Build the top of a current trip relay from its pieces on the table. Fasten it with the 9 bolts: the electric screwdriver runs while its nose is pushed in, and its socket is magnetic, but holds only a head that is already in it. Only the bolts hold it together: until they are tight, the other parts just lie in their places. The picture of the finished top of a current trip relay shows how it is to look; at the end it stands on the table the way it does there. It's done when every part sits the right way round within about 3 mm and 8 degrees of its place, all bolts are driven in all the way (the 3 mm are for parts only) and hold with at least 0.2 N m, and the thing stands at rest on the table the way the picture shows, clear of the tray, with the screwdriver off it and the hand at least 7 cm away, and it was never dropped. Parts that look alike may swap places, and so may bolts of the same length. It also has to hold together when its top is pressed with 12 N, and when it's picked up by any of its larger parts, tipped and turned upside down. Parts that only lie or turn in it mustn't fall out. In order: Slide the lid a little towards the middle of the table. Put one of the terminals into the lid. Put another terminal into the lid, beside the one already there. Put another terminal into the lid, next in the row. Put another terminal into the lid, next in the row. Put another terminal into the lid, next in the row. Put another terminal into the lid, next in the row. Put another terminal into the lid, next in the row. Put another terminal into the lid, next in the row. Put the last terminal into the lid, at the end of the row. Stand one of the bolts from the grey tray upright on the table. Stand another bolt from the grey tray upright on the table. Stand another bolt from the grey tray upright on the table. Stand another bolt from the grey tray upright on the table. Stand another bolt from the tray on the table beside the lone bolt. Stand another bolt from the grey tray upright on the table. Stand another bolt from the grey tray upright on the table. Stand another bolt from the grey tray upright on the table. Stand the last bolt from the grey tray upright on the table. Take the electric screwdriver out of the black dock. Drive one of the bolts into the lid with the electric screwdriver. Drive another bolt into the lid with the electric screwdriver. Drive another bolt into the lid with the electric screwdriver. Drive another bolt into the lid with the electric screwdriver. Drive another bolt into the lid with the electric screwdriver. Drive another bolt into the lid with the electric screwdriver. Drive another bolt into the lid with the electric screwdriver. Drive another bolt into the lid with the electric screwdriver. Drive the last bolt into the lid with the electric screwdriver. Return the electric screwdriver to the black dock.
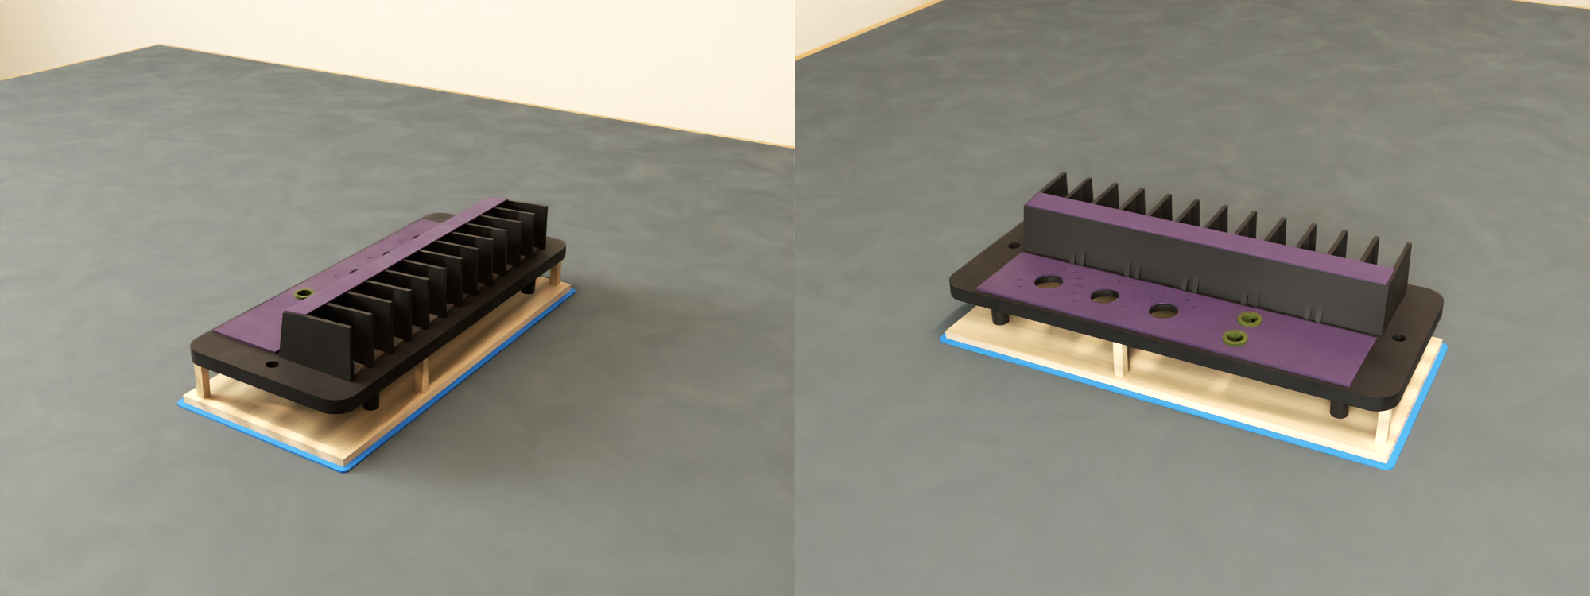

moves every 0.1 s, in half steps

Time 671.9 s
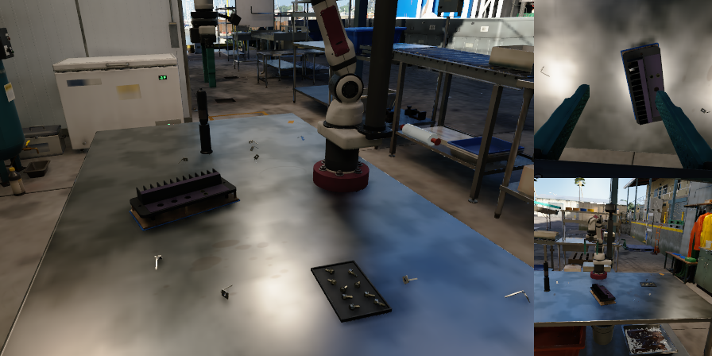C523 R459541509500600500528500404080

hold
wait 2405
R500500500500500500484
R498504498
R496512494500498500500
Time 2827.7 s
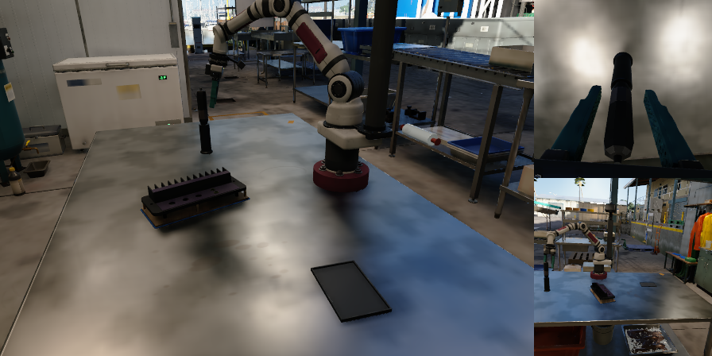C523 R448573592479598500501500400052

R526486501
R516490499
hold
hold
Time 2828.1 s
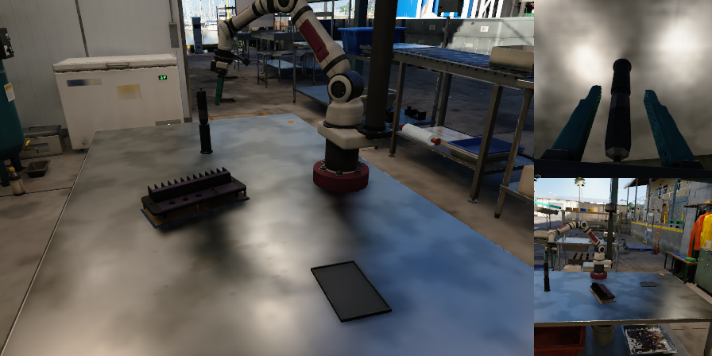C523 R452571592480598500501500400052

hold
hold
hold
hold
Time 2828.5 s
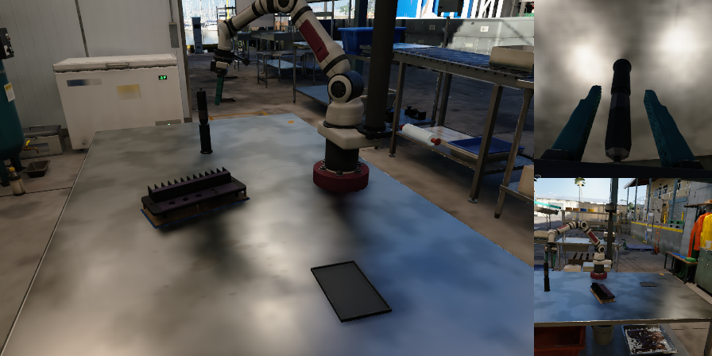C523 R452571592480598500501500400052

hold
hold
hold
hold
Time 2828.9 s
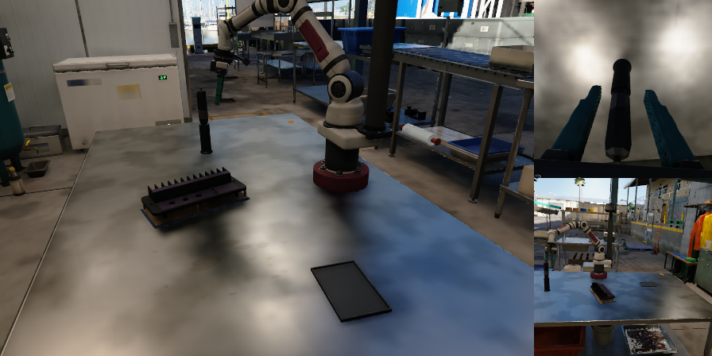C523 R452571592480598500501500400052

done
